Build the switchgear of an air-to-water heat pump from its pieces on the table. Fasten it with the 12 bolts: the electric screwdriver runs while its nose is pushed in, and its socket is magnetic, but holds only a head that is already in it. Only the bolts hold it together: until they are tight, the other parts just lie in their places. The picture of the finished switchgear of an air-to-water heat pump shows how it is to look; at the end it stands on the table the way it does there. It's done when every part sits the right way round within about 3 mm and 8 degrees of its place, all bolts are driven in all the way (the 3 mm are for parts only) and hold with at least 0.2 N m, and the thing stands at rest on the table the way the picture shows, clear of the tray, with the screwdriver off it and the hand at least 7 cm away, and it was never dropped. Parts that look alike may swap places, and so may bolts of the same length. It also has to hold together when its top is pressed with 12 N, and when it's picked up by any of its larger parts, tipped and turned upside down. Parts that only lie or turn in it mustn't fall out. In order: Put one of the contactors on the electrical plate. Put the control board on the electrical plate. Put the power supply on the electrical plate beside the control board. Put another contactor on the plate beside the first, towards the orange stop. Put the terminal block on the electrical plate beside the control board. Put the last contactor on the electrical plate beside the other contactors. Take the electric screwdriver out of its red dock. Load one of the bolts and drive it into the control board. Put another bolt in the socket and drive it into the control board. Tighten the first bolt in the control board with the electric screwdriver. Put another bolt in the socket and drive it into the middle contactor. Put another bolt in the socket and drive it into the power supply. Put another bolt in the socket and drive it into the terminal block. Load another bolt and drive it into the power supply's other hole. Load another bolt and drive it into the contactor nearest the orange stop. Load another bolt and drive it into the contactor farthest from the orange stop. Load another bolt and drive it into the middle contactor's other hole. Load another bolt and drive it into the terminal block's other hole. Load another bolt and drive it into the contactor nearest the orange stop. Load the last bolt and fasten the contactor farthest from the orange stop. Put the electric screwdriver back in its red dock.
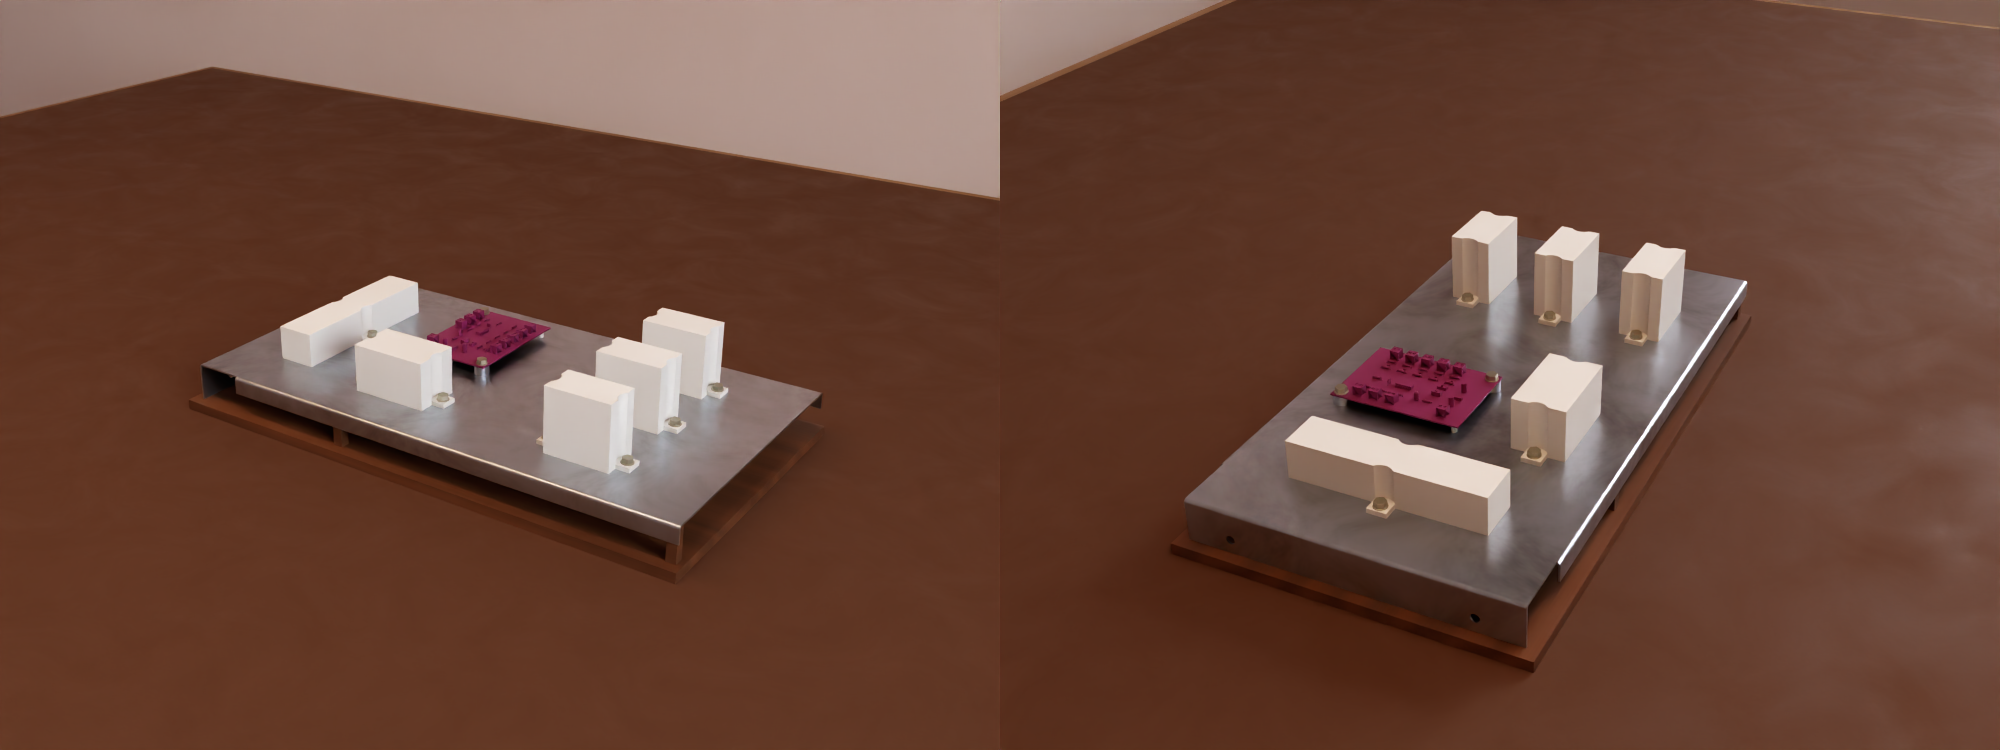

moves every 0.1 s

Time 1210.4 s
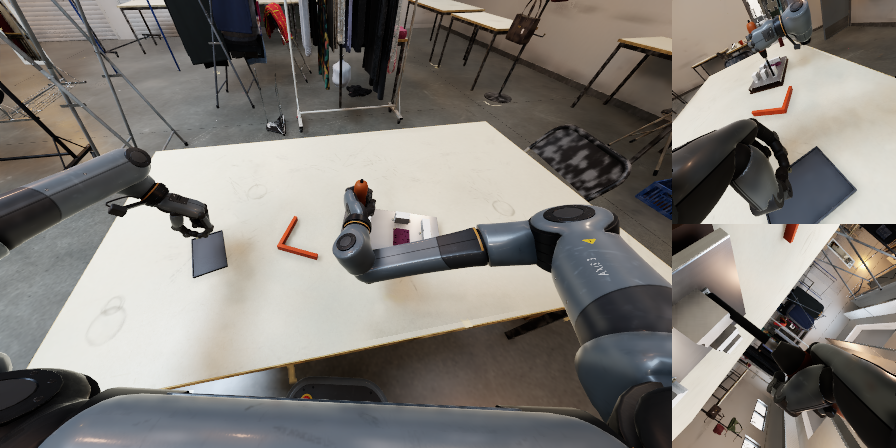C551 R527609362573501569431501573000t538558605i524537569m506536569r487533563e590569300 L402630345497596474406488468000t517460607i524449609m506455565r487458558e379556268

Ri499509487m503509489r502511491 L544514516502485490500
Ri499509487m503509489r502511491 L543515516503484490500
Ri499509487m503509489r502511491 L545513515502483489500
Ri499509487m503509489r502511491 L547510514501483487500e503512501
R500504500i499509487m503509489r502511491 L547508514501482486500
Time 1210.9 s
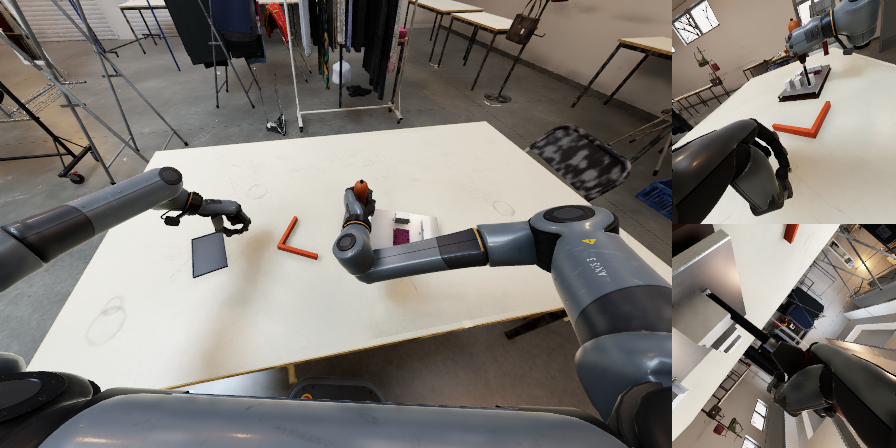C551 R527610362573501569431501573000t538558605i524537569m506536569r487533563e590569300 L427637353523595480419507442000t517460607i524449608m506455565r487458558e381563269

Ri499509487m503509489r502511491 L548507513500481485500
Ri499509487m503509489r502511490 L549503510498481484500
Ri499509487m503509489r502511490 L549499509497480482500e503510501
Ri499509487m503510489r502511491 L549497509496478480500
Ri499509487m503510489r502511491 L547495509495477478500
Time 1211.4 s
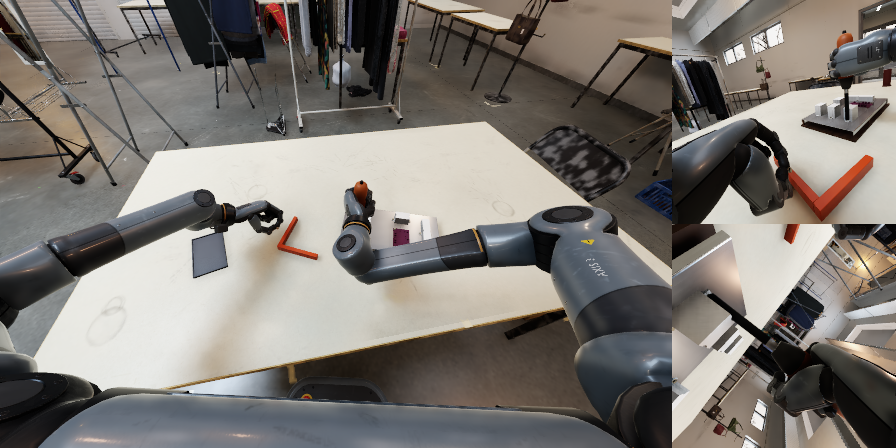C551 R527610362573501569431501573000t538558605i524537569m506536569r487533563e590570300 L456638358557582491450525417000t517460607i524449608m506455565r487458558e383570270

Ri499509487m503509489r502511491 L545493506493476476500
R500504500i499509487m503509489r502511491 L542490504491475474500
Ri499509487m503509489r502511491 L537489502490474473500
R500504500i499509487m503509489r502511491 L532490500490475472500e508513504
R500504500i499509487m503509489r502511490 L525490498489476473500e508524496
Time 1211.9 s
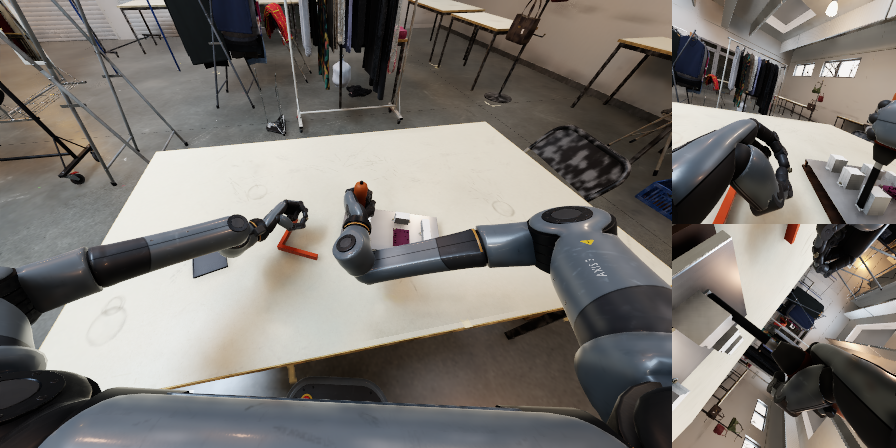C551 R527610362573501569431501573000t538558605i524537569m506537569r487533563e590570299 L480632360588546514505520402000t517460607i524449608m506455565r487458558e386574273

R500504499i499509487m503509489r502511490 L520491496488476473500
Ri499509487m503509489r502511490 L515493494488476473500
Ri499509487m503509489r502511491 L511495492488476473500
R501504500i499509487m503509489r502511491 L506497488488476473500t501498500
Ri499509487m503509489r502511491 L502499485488476473500
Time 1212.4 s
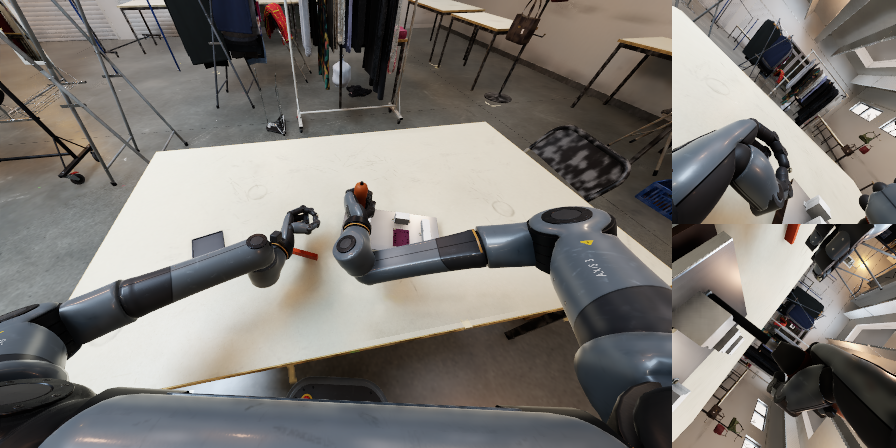C551 R527611362573501569431501573000t538558605i524537569m506536569r487533563e590570299 L489625357587507549549484415000t518460607i524449608m506455565r487458558e391591266

R500504500i499509487m503509489r502511491 L498502483488477474500
Ri499509487m503509489r502511491 L497504481489477476500
Ri499509487m503509489r502511491 L496504482490480479500
R500504500i499509487m503509489r502511491 L496504484492484483500
Ri499509487m503509489r502511491 L497503488495488489500
